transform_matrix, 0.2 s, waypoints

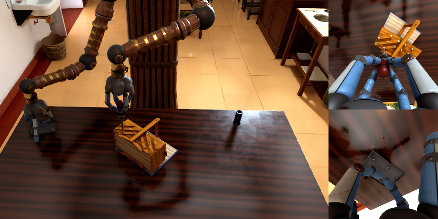R 536 -654 812, 0 0 -100, 13 -99 0, 11, tips 0 -15 163, 142 0 162, 0 15 163, -146 0 158. L 706 -141 1107, 1 -3 -100, -56 83 -3, 28, tips 0 23 177, 22 0 177, 0 -24 178, -24 0 178. Base. Camera 1720 48 1982, -75 2 -66, 1 100 2
right matrix: 0.991 0.135 0.000 0.536 0.135 -0.991 0.001 -0.654 0.000 -0.001 -1.000 0.812; gripper: 0.011; thumb: 0.000 -0.015 0.163; index: 0.142 0.000 0.162; middle: 0.000 0.015 0.163; ring: -0.146 0.000 0.158
left matrix: -0.831 -0.556 0.012 0.706 -0.556 0.831 -0.034 -0.141 0.009 -0.034 -0.999 1.107; gripper: 0.028; thumb: 0.000 0.023 0.177; index: 0.022 0.000 0.177; middle: 0.000 -0.024 0.178; ring: -0.024 0.000 0.178
base: 0.000 0.000 0.000

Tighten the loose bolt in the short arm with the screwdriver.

right index: 0.146 0.000 0.158
left matrix: -0.832 -0.555 0.013 0.705 -0.555 0.831 -0.034 -0.141 0.008 -0.035 -0.999 1.101; gripper: 0.013; thumb: 0.003 -0.005 0.158; index: -0.015 0.001 0.152; middle: -0.001 0.019 0.146; ring: 0.012 0.000 0.153
